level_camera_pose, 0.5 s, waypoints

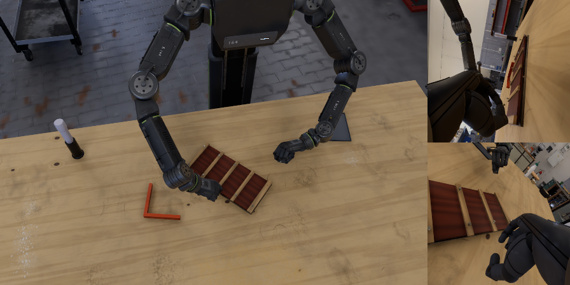R -8 1122 520, 0 100 0, 100 0 6, 12, tips 14 22 90, 14 56 92, 5 36 62, -8 34 55, -18 33 50. L 256 1139 657, -42 69 -59, 88 46 -9, 0, tips 15 -33 90, 16 -43 92, 5 -36 59, -8 -35 52, -18 -33 47. Base. Camera 1200, 1 84 55, 100 -1 0
R498780380500600500600500506012t500500500i500500500m500500500r500500500l500500500 L564785414458569441588546491000t500500500i500500500m500500500r500500500l500500500 B500500500

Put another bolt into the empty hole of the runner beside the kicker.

Ri501501500 L546785408437551441575520437000t500499499i500501500r500500499l500500499
